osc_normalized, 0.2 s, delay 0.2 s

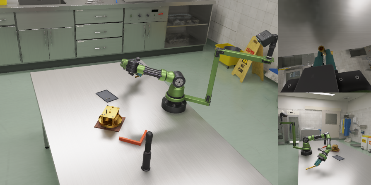R -282 -365 41, -70 31 -64, -40 -92 1, 12. Camera 1715 333 1079, -82 -28 -50, -36 93 7

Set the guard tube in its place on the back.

[0.208, 0.031, -0.002, 0.040, -0.035, 0.014, 0.99]
